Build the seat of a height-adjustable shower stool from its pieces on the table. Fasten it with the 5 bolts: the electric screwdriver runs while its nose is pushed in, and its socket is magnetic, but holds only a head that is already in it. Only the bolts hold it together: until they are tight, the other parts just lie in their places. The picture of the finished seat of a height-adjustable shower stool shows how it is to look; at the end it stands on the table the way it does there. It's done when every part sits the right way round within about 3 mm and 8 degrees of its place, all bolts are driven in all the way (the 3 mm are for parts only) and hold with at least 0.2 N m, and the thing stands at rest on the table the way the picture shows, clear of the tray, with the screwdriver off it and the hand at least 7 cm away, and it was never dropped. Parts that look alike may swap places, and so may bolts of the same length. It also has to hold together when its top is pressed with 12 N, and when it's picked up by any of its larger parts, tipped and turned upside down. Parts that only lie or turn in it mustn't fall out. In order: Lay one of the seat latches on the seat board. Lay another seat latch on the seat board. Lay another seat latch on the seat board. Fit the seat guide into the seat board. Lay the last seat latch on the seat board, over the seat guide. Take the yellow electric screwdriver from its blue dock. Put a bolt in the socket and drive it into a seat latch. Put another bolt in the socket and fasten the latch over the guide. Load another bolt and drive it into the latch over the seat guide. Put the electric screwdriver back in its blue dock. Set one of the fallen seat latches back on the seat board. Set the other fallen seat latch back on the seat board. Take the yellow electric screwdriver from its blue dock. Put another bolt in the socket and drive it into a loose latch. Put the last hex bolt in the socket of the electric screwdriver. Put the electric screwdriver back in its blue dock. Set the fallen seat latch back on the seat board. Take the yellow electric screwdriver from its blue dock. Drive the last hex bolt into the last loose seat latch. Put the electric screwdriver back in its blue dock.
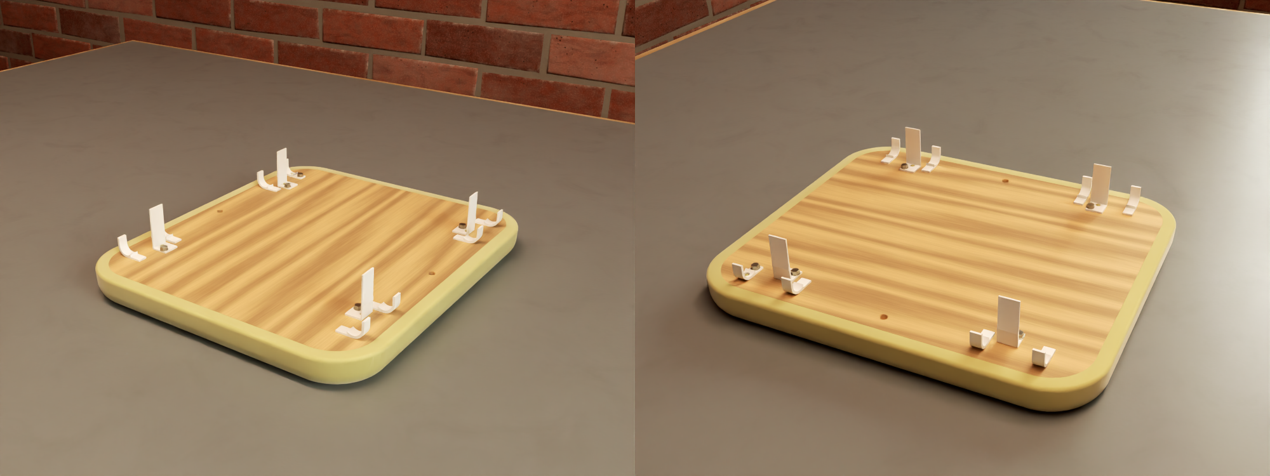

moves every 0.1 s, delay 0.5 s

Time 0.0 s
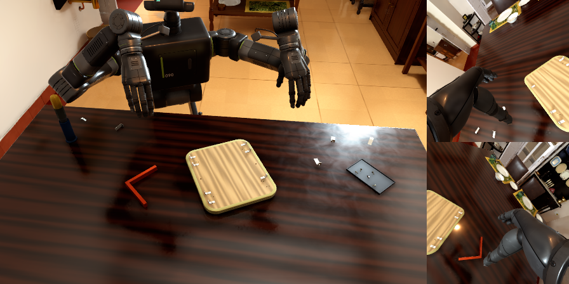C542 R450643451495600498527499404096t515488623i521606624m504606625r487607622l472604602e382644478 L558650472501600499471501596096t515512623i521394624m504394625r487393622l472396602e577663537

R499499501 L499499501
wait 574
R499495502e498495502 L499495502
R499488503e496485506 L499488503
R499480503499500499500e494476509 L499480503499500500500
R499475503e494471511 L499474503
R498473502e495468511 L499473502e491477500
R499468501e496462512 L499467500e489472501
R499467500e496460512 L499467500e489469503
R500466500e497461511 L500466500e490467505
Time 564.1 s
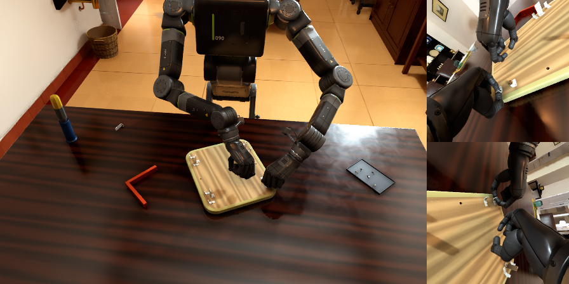C542 R521723446477592468581499441005t518532606i518562608m506543574r490540566l479539560e454681525 L551727438485597481586523546000t518462606i520449608m507456565r490458557l478458552e616672522

hold
hold
hold
hold
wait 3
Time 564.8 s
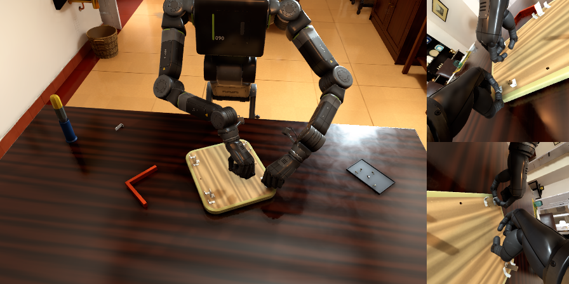C542 R521723446477592468581499441005t518532606i518562608m506543574r490540566l479539560e454681525 L551727438485597481586523546000t518462606i520449608m507456565r490458557l478458552e616672522

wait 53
L499499501i500503498
L499498501t500498499i500502499
Lt500499500i500501500
Lt500501500i500499500
Lt500501500
Lt500502500i500498500
hold
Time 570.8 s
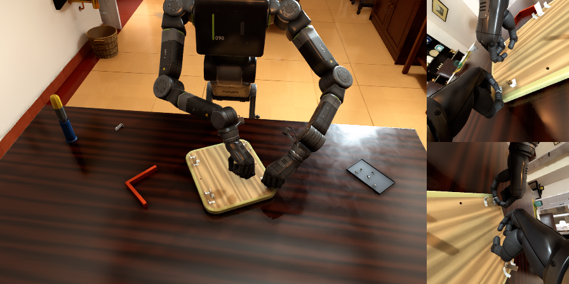C542 R521723446477592468581499441005t518532606i518562608m506543574r490540566l479539560e454681525 L551727438485597481586523546000t518462606i519449608m507456565r490458557l478458552e616672522

hold
L499498501i500497500m500500502r500500502l500501502
Lt500499500m500501505r500502503l500502503
L499497501t500498500m500500506r500501506l500501502
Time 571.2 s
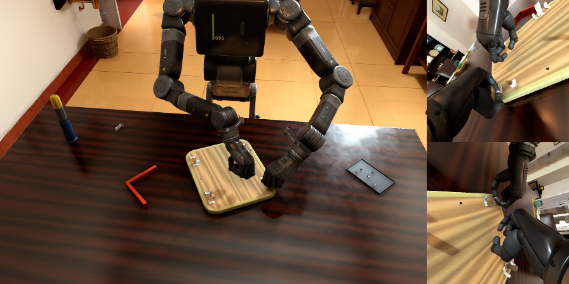C542 R521723446477592468581499441005t518532606i518562608m506543574r490540566l479539560e454681525 L551727438485597481586523546000t518463606i519448608m507456565r490458557l478458552e616672522

L500496501t499499500i499498500m500500505l500500502
L500494500r500500502l500500502
L499493500t500502500i500497500m500500502r500500502
L499491501t500503500i500497499m500500502l500500502
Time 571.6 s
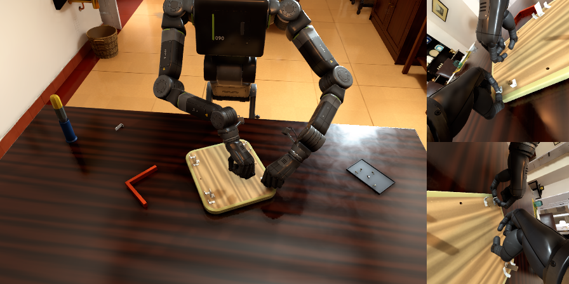C542 R521723446477592468581499441005t518532606i518562608m506543574r490540566l479539560e454681525 L551727438485597481586523546000t518465606i519446608m507456565r490458558l478459552e616672522

L500491502r500500502
Ll500500502
L499497501m500500501l501501502
hold
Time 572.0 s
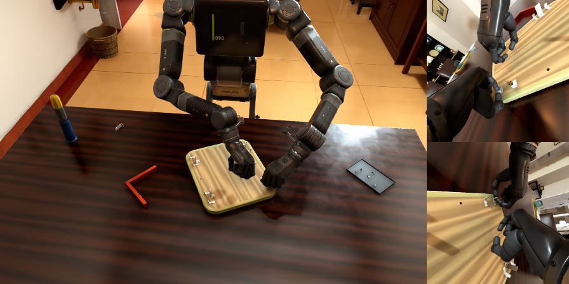C542 R521723446477592468581499441005t518532606i518562608m506543574r490540566l479539560e454681525 L551726438485597481586523546000t517464606i518442608m507456572r490459563l478460556e617672522

hold
hold
hold
hold
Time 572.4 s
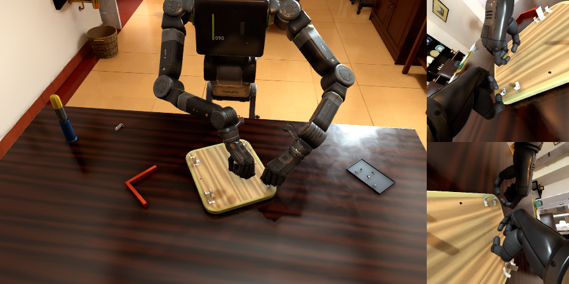C542 R521723446477592468581499441005t518533606i518562608m506543574r490540566l479539560e454681525 L551723438485597481586523546003t517466606i518440607m507456573r490460565l478460558e618670521

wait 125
L500499501501499499500t500501500
L500500501505498498500
L499500501509497497500t500501500i499499500
L498501501512495496500
L499502501512495496500t500501500i500499500
L499502502509496497500
L499503501505498498500
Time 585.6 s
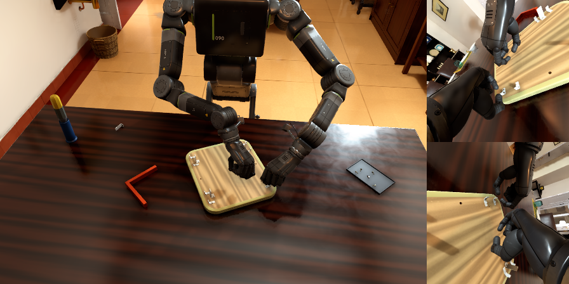C542 R521723446477592468581499441005t518532606i518562608m506543574r490540566l479539560e454681525 L551723438486597482585522548004t517467606i518439608m507456574r490460566l479461559e617670521

L499505501502499499500
L499505501
hold
L499499501500500500500
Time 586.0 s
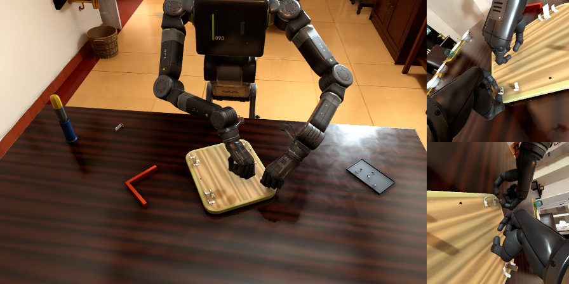C542 R521723446477592468581499441005t518532606i518562608m506543574r490540566l479539560e454681525 L551725438491600497583509555005t517468606i518438608m507456574r490460566l479461559e614668517

hold
hold
hold
Lt500498500i500501500
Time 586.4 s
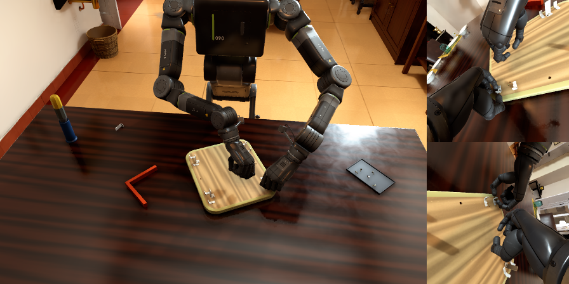C542 R521723446477592468581499441005t518532606i518562608m506543574r490540566l479539560e454681525 L551727439492600500582506557006t517468606i518438608m507456574r490460566l479461559e612668516

Lt500495500i500505500
hold
Li500505500
Li500505500
Lt500499500i501505500
Lt500498500i501504500
Lt500497500
Lt500500499i500501499
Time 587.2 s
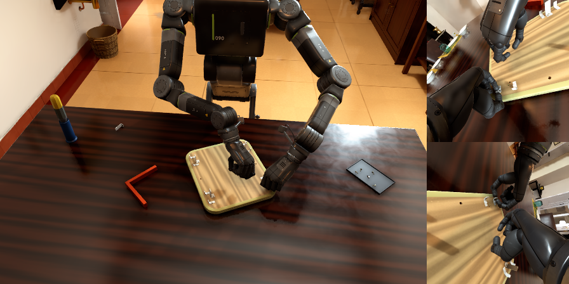C542 R521723446477592468581499441005t518532606i518562608m506543574r490540566l479539560e454681525 L551727439492600500582506557000t517464606i518443608m507456574r490460566l479461559e612668516

Lt500497498i500503498m500500498r500500498l500500498
Lm500500497r500500497
Lt501496498i501504498m500500497l501500497
Lm500500497r500500497
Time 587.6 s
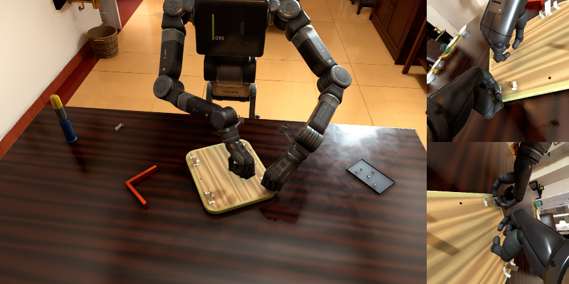C542 R521723446477592468581499441005t518532606i518562608m506543574r490540566l479539560e454681525 L551727439492600500582506557000t517463607i519447608m507456574r490460566l479461559e612668516

Lm500500497r500500497l501499498
Lm500500497l500500498
Lm500500497r499500497l500500498
Lm500500497l500499498
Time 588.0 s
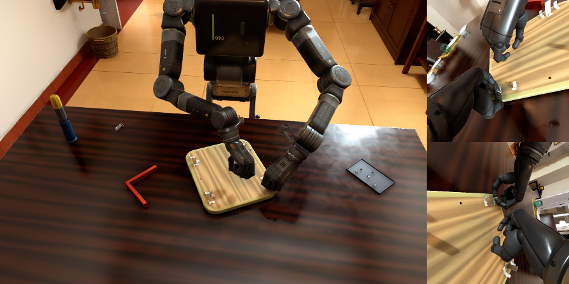C542 R521723446477592468581499441005t518532606i518562608m506543574r490540566l479539560e454681525 L551727439492600500582506557000t517462606i519448608m507456572r491460563l479461557e612668516

Lm500500497r500499498
Lm500499498l500499499
Lr500499499l500499499
Lr499499499
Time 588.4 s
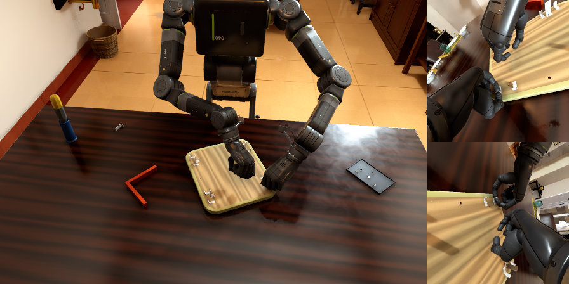C542 R521723446477592468581499441005t518533606i518562608m506543574r490540566l479539560e454681525 L551727439492600500582506557000t518462606i520448608m507456568r491460560l479461555e612668516

Lr499499499
Li500504498
hold
hold
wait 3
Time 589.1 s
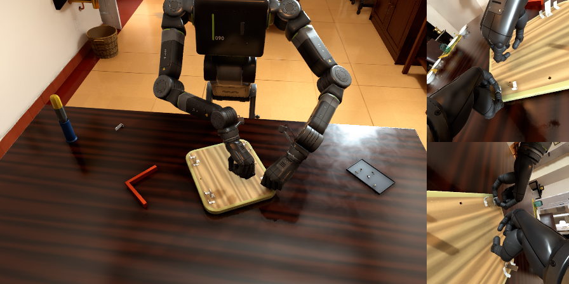C542 R521723446477592468581499441005t518532606i518562608m506543574r490540566l479539560e454681525 L551727439492600500582506557000t518462606i520448608m507455565r490458557l478459552e612668516

hold
hold
hold
Lt500497499
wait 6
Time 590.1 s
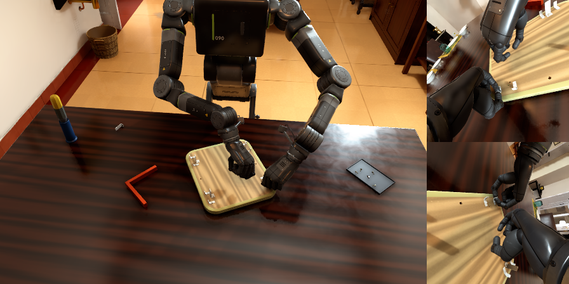C542 R521723446477592468581499441005t518532606i518562608m506543574r490540566l479539560e454681525 L551727439492600500582506557000t518462606i519448608m507455565r490458557l478459552e612668516

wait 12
Li501504497
hold
hold
hold
hold
hold
hold
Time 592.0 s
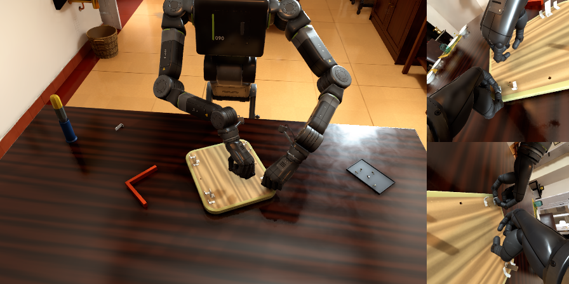C542 R521723446477592468581499441005t518532606i518562608m506543574r490540566l479539560e454681525 L551727439492600500582506557000t518462606i519448608m507455565r490458557l478459552e612668516

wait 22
L499497501500501500500
L499496501499502500500
L500497500497505501500
L500498500495507503500
L500499500494509504500
L500499501495509503500
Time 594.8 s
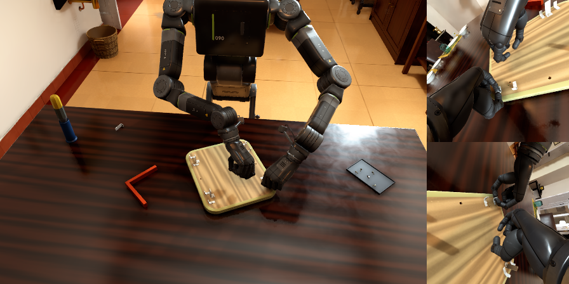C542 R521723446477592468581499441005t518533606i518562608m506543574r490540566l479539560e454681525 L551727439492600500582506557000t518462606i519448608m507455565r490458557l478459552e612668516

L499499501496507502500
L499499501497505501500
hold
hold
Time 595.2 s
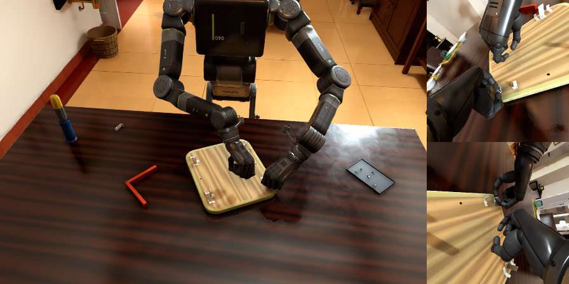C542 R521723446477592468581499441005t518532606i518562608m506543574r490540566l479539560e454681525 L551726438489599496586511549000t518462606i519448607m507455565r490458557l478459552e612669517

hold
hold
hold
hold
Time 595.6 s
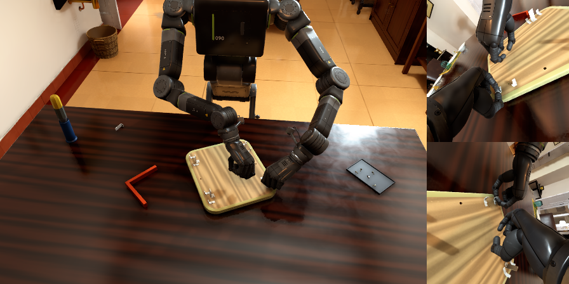C542 R521723446477592468581499441005t518532606i518562608m506543574r490540566l479539560e454681525 L551726438486599492590516540000t518462606i519448607m507455565r490458557l478459552e612671517

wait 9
Li501504498
hold
hold
hold
hold
hold
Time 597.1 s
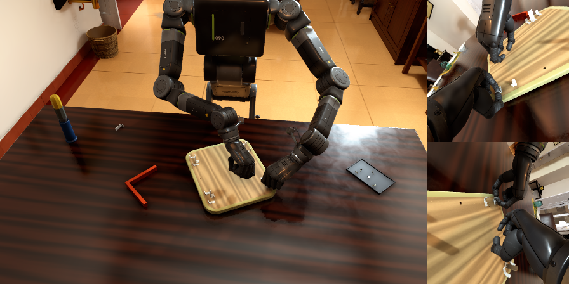C542 R521723446477592468581499441005t518533606i518562608m506543574r490540566l479539560e454681525 L551726438486599492590516540000t518462606i519448607m507455565r490458557l478459552e612671517

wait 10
Lt501497498
hold
Li500503498
hold
hold
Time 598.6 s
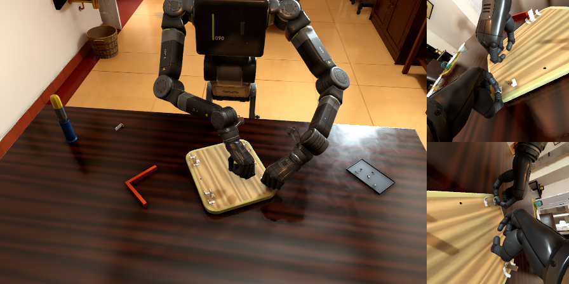C542 R521723446477592468581499441005t518532606i518562608m506543574r490540566l479539560e454681525 L551726438486599492590516540000t518462606i520448608m507455565r490458557l478459552e612671517

hold
hold
hold
hold
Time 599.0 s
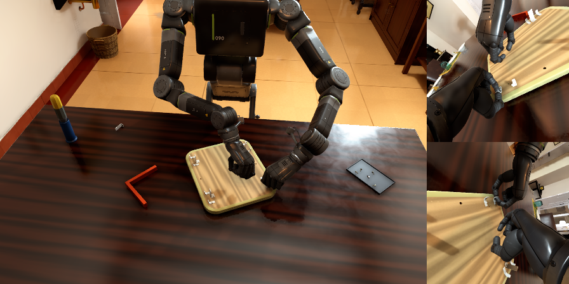C542 R521723446477592468581499441005t518532606i518562608m506543574r490540566l479539560e454681525 L551726438486599492590516540000t518462606i520448608m507455565r490458557l478459552e612671517

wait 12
Lt500497499
hold
hold
hold
hold
hold
hold
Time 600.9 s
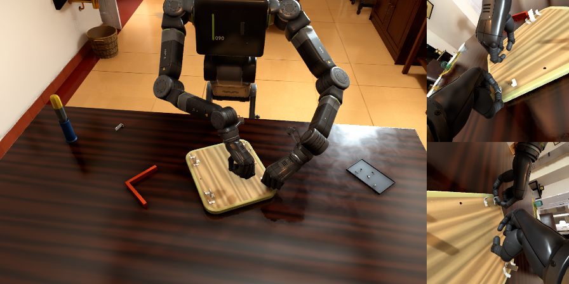C542 R521723446477592468581499441005t518533606i518562608m506543574r490540566l479539560e454681525 L551726438486599492590516540000t518462606i519448607m507455565r490458557l478459552e612671517

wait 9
L499498501499500501500
L499498501495500502500
L499499501493500502500
L500499502493500502500
L500498501494500502500
Le503499502
L498500501
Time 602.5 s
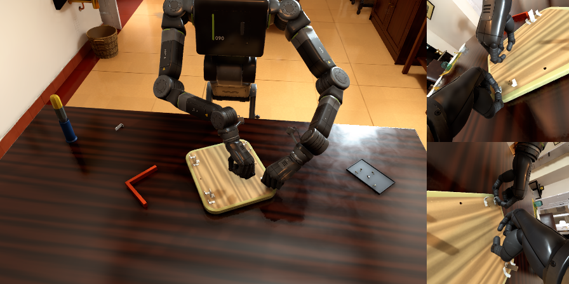C542 R521723446477592468581499441005t518532606i518562608m506543574r490540566l479539560e454681525 L551726438485598491590517540000t518462606i519449607m507455565r490458557l478459552e612671517

hold
hold
L500499501
hold
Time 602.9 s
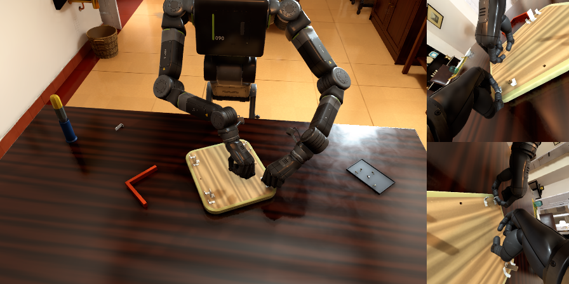C542 R521723446477592468581499441005t518532606i518562608m506543574r490540566l479539560e454681525 L551726438482597482589524538000t518462606i519449607m507455565r490458557l478459552e614673521

L499500500
L499500500
hold
hold
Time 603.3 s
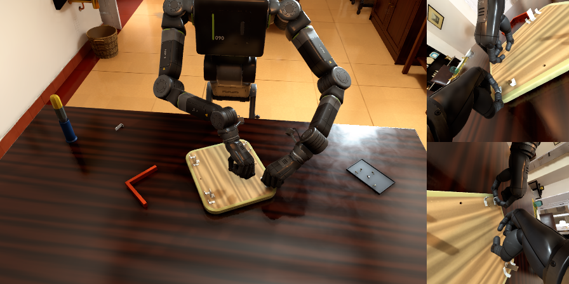C542 R521723446477592468581499441005t518532606i518562608m506543574r490540566l479539560e454681525 L551727438482597482589524538000t518462606i519449607m507455565r490458557l478459552e615672521

L499500501
hold
hold
L499499501
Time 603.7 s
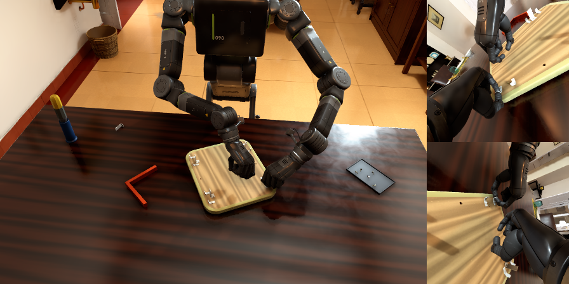C542 R521723446477592468581499441005t518532606i518562608m506543574r490540566l479539560e454681525 L551727438482597482589524538000t518462606i519449607m507455565r490458557l478459552e614672521

hold
hold
hold
hold
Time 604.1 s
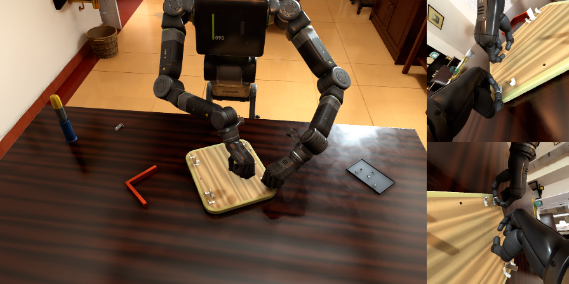C542 R521723446477592468581499441005t518532606i518562608m506543574r490540566l479539560e454681525 L551727438482597482589524538000t518462606i519449607m507455565r490458557l478459552e614673521

hold
hold
hold
hold
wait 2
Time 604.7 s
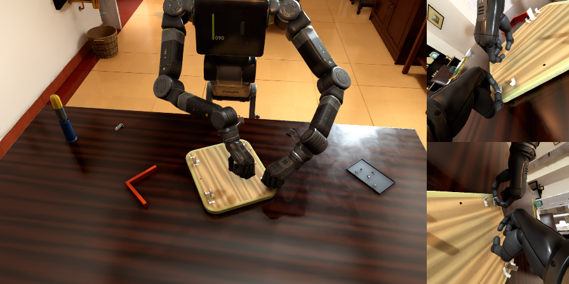C542 R521723446477592468581499441005t518533606i518562608m506543574r490540566l479539560e454681525 L551727438482597482589524538000t518462606i519449607m507455565r490458557l478459552e614672521

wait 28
Lt501496499
hold
hold
hold
hold
hold
hold
hold
hold
hold
hold
hold
hold
hold
hold
hold
hold
hold
hold
hold
hold
hold
hold
hold
hold
Li500503499
hold
hold
hold
hold
hold
hold
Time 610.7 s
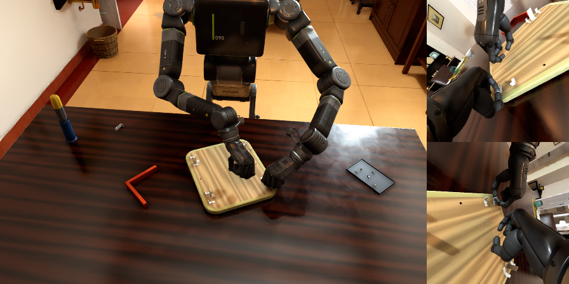C542 R521723446477592468581499441005t518533606i518562608m506543574r490540566l479539560e454681525 L551727438482597482589524538000t518462606i519448608m507455565r490458557l478459552e614672521

hold
L499500500
hold
hold
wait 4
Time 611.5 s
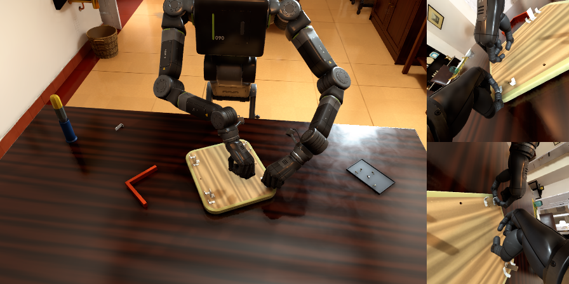C542 R521723446477592468581499441005t518533606i518562608m506543574r490540566l479539560e454681525 L551727438482597482589524538000t518462606i519448608m507455565r490458557l478459552e614673520

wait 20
Lt500496498
hold
hold
hold
hold
hold
hold
hold
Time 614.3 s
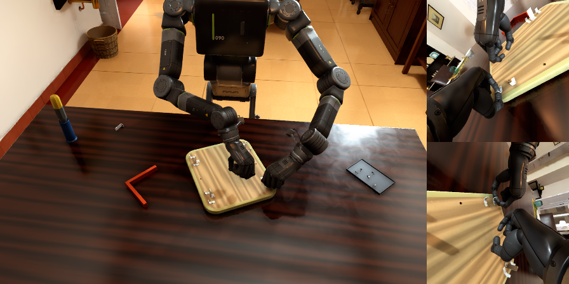C542 R521723446477592468581499441005t518532606i518562608m506543574r490540566l479539560e454681525 L551727437482597482589524538000t518462606i519449608m507455565r490458557l478459552e614673520

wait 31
Lt500497498
hold
hold
hold
hold
hold
hold
hold
hold
hold
hold
hold
hold
hold
hold
hold
hold
hold
hold
hold
hold
hold
Li501503498
hold
hold
hold
Lt501496499
hold
hold
